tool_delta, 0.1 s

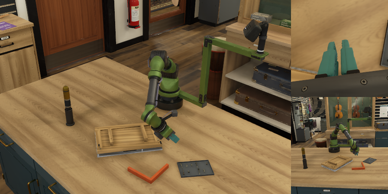R 140 979 1306, 57 77 30, 48 -1 -88, 12. Camera 1051, 0 50 87, 100 0 0

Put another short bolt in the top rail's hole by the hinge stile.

R498514499489495514500
